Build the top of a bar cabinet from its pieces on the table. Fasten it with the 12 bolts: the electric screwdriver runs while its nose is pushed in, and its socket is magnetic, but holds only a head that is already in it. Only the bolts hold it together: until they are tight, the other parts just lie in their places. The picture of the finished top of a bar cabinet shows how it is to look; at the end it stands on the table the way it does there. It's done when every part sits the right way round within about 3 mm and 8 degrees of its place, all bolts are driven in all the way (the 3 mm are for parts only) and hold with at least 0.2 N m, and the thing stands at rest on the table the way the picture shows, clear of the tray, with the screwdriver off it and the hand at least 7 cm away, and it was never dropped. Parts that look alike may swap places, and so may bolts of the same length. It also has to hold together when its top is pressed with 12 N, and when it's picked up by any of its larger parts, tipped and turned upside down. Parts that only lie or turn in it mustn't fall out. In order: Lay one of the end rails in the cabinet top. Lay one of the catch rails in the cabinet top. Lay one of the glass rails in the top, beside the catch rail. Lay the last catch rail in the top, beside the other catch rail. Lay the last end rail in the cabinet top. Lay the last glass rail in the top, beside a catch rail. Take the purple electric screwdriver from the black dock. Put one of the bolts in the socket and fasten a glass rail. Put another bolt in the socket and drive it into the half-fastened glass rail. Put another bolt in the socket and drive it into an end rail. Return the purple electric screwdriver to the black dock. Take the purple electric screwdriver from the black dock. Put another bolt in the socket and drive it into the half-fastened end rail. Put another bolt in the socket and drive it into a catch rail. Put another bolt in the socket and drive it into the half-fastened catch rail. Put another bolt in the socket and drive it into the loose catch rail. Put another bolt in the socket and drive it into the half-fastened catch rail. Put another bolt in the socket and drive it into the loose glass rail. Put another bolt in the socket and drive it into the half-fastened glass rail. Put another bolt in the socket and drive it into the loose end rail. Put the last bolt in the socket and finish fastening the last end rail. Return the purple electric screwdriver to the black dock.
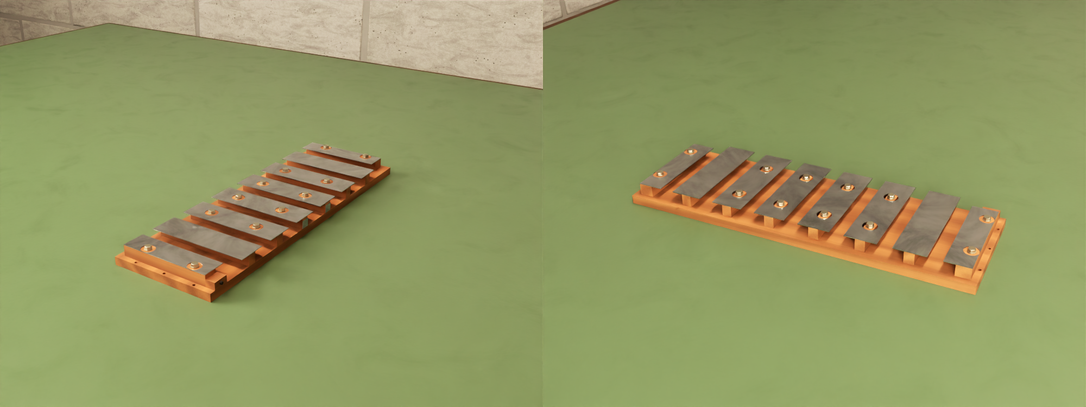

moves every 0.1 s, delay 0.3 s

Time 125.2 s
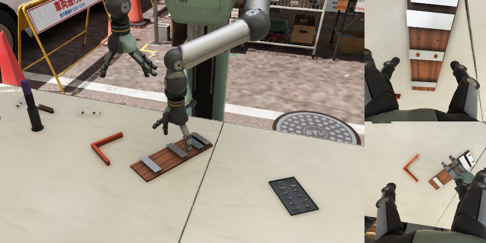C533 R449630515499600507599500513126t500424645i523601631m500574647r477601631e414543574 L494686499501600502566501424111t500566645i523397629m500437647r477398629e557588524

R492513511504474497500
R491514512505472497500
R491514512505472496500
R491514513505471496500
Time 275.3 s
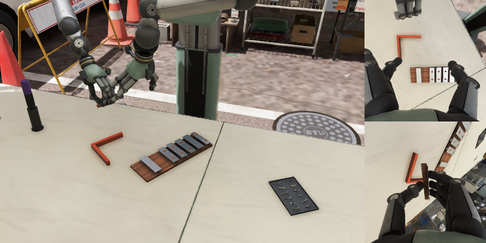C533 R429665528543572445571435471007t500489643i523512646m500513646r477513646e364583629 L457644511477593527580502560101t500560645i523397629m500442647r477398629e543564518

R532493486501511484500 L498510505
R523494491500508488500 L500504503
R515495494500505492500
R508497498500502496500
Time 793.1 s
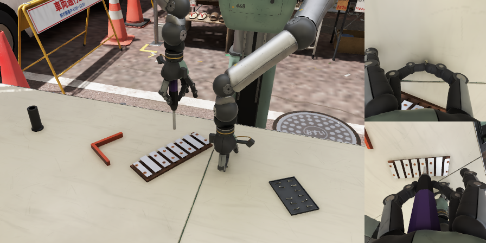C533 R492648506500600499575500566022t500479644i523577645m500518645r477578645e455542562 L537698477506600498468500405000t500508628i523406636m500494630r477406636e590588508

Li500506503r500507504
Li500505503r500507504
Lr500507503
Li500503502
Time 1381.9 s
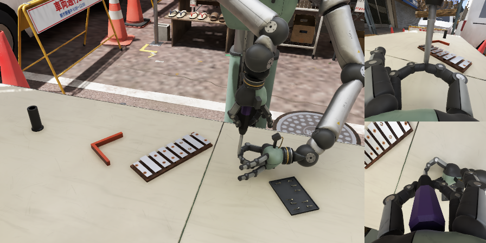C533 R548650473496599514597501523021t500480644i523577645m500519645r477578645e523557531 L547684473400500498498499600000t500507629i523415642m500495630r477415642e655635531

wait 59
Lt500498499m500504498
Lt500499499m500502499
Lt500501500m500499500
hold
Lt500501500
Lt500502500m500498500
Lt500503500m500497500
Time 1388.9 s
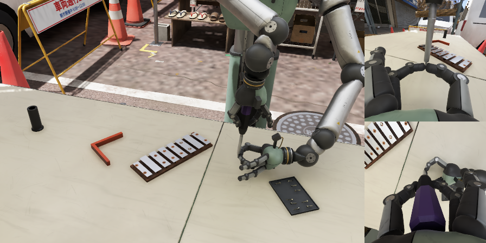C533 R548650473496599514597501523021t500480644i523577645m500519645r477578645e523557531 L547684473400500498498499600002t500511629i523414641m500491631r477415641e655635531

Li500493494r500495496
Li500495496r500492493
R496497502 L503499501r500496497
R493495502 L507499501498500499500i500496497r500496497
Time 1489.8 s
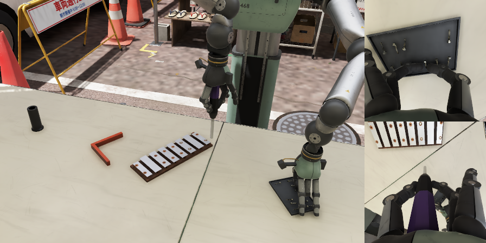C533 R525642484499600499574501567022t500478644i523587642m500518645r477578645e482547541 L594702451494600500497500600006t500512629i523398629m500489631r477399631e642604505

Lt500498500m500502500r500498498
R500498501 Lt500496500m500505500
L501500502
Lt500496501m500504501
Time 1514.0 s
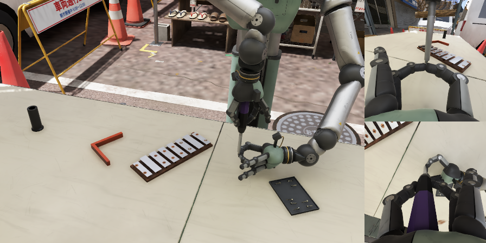C533 R547648474500600501592500539022t500478644i523587642m500518645r477578645e508552532 L547683474400499498498500600000t500509629i523414642m500495630r477414642e655637532

R499498502
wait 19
Lt500497498
hold
hold
hold
hold
hold
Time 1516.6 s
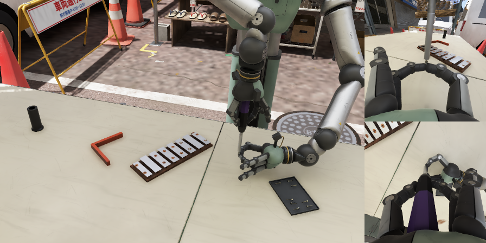C533 R547648474500600501592500539022t500478644i523587642m500518645r477578645e508552532 L547683474400499498498500600000t500509629i523414642m500495630r477413641e655637532

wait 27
R500499502
R500500502
R500502501
R499502501
R499501502
hold
hold
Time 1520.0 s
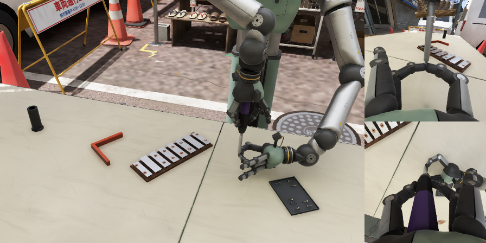C533 R548649474500600501592500539022t500478644i523587642m500518645r477578645e508553532 L547683474400499498498500600000t500509629i523414642m500495630r477413641e655637532

hold
hold
R499498501
hold
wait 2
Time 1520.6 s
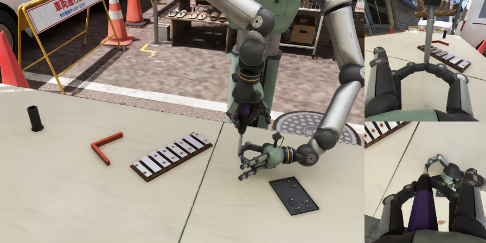C533 R547650474500600501592500539022t500478644i523587642m500518645r477578645e508553532 L547683474400499498498500600000t500509629i523414642m500495630r477413641e655637532

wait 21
R499499502
hold
hold
R500497502
R500496502
hold
hold
hold
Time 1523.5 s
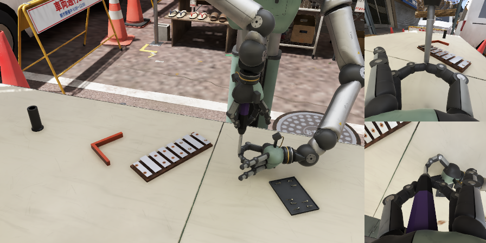C533 R547649474500600501592500539022t500478644i523587642m500518645r477578645e508553532 L547683474400499498498500600000t500509629i523414642m500495630r477413641e655637532

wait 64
Lt500498499m500504497r500499499
Lt500499500i500499500m500501500r500499500
Lt500501500m500499500
Lr500499499
Lt500502500i500500501m500499500
R499498502 Lt500502500m500498500
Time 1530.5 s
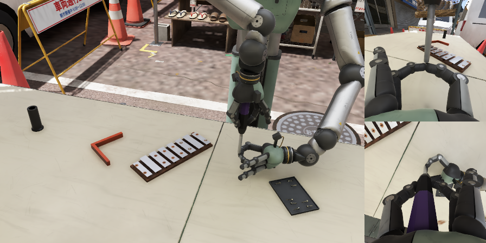C533 R548649474500600501592500539022t500478644i523587642m500518645r477578645e508553532 L547683474400500498498500600000t500509629i523414642m500495631r477414642e655637532

Lt500503500i500492495m500495500r500492494
Li500490492r500488491
Li500491494r500488491
Li500488491r500491493
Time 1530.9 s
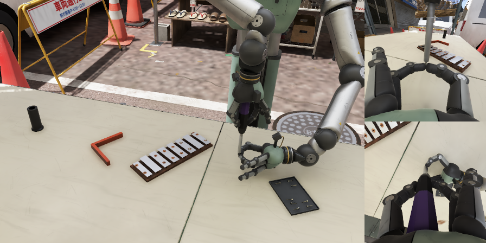C533 R547649474500600501592500539022t500478644i523587642m500518645r477578645e508553532 L547684474400500498498500600000t500511629i523414642m500493631r477413641e655637532

hold
Li500493494r500497497
R498498502 L500499501r500498498
R496497501 L504499501i500496496
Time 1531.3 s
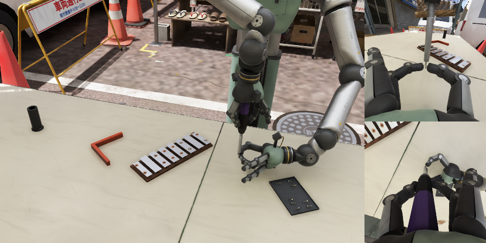C533 R547649474500600501592500539022t500478644i523587642m500518645r477578645e508553532 L547683474400499498498500600006t500512629i523403634m500489631r477400631e655637532

R491495502 L508499501497500498500
R484493507 L514498499491500496500
R479493513500498499500 L518496495483501492500i500497498
R477495522500496499500e470491510 L520496491473503487500
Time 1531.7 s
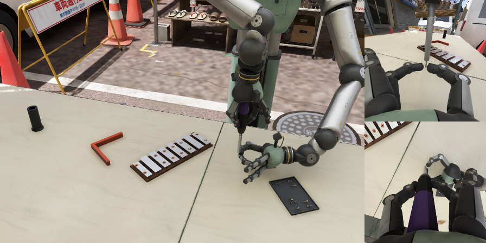C533 R546649473500600501592500539022t500478644i523587642m500518645r477578645e506553532 L548684474400500498498500600006t500512629i523400632m500489631r477398629e656637532

R477497529500495500500 L520497487464505483500i500497497
R478501535500494500500m500466481 L520499485458509481500e519466477
R479503540500493500500 L520500485456513479500i500499499
R480504543500493500500 L519500484456516478500
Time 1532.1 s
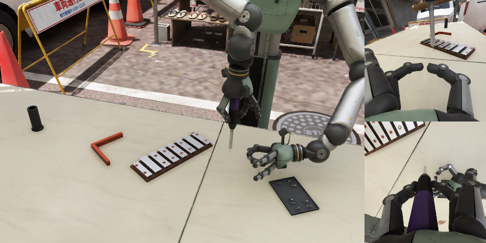C533 R537647480500600501590500543022t500478644i523587642m500518645r477578645e493549537 L556683470401515499504532595006t500512629i523399630m500489631r477398629e666629529

R480505545500493500500 L518500485457520478500
R478506546500492500500e468498521 L519501484458524478500
R478507544500492500500 L518501485461527478500
R479508541500493500500 L517500485464530477500
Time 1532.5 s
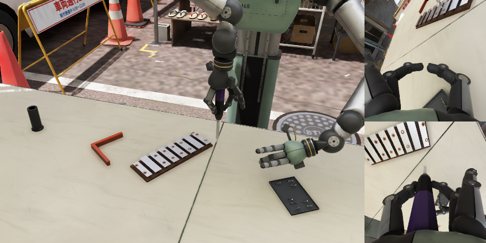C533 R529649494500600500586500551022t500478644i523587642m500518645r477578645e480548542 L564684464409542498532573560006t500512629i523397629m500489631r477398629e672617521

R482509537501494500500 L516499485467533477500
R485510530501495500500 L517498484469536477500
R489510522500496500500 L518498485472539477500
R493510514e494504505 L518498485475541477500e463465480
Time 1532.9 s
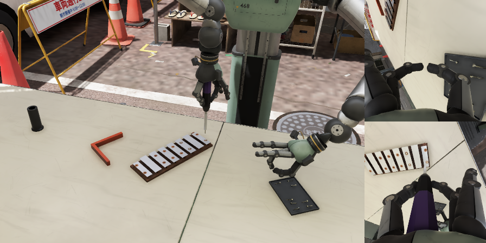C533 R519653515500600500579500561022t500478644i523587642m500518645r477578645e463548554 L574686456431572498572568483006t500512629i523397629m500489631r477398629e668598509

R496508507501499500500 L518499484479542477500
R498505503 L518499484483544477500
R499503501500500500500 L517500485487545477500
R500501500 L515500485491544478500
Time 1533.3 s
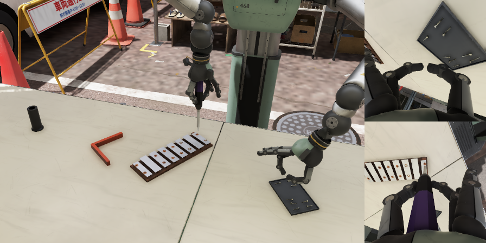C533 R514658523500600500576500565022t500478644i523587642m500518645r477578645e459550557 L583686449459591498558524422006t500512629i523397629m500489631r477398629e654583501

R500500501 L513502487494541480500e444502499
L510505491497533484500e453515503
R501499500 L507509496499524488500
L504509499500514493500e472518505
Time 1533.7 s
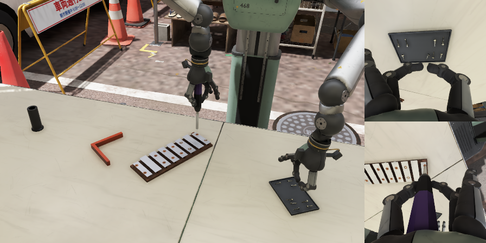C533 R514660523500600500576500565022t500478644i523587642m500518645r477578645e459551557 L591686441490600498498498400006t500512629i523397629m500489631r477398629e633577498

L502505500500506496500
hold
L500500503500500500500
L501500503
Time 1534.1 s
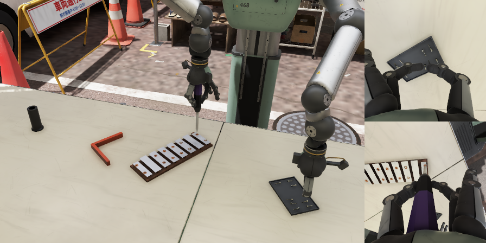C533 R514660523500600500576500565022t500478644i523587642m500518645r477578645e459551557 L594689438505600498467500406006t500512629i523397629m500489631r477398629e622582499

hold
hold
hold
hold
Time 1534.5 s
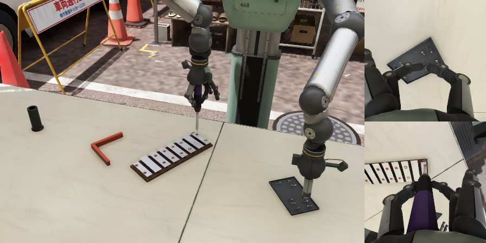C533 R514660523500600500576500565022t500478644i523587642m500518645r477578645e459551557 L594690438506600498466500406006t500512629i523397629m500489631r477398629e622583499

hold
hold
hold
hold
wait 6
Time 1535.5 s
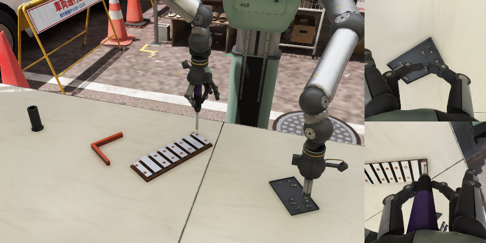C533 R514660523500600500576500565022t500478644i523587642m500518645r477578645e459551557 L594690438506600498466500406006t500512629i523397629m500489631r477398629e622583499

hold
hold
hold
hold
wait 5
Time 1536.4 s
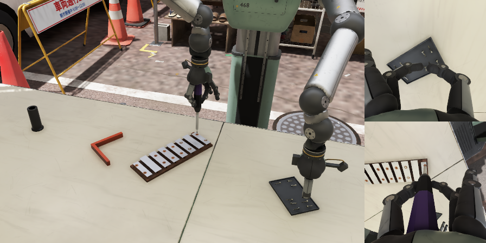C533 R514660523500600500576500565022t500478644i523587642m500518645r477578645e459551557 L594690438506600498466500406006t500512629i523397629m500489631r477398629e622583499

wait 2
R501500501
R501501500
R501501500
R500501501
R500501501
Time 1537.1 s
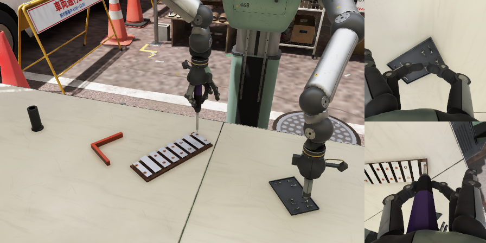C533 R514661523500600500576500565022t500478644i523587642m500518645r477578645e459551557 L594690438506600498466500406006t500512629i523397629m500489631r477398629e622583499

R500501501
R501501501
R501501501
hold
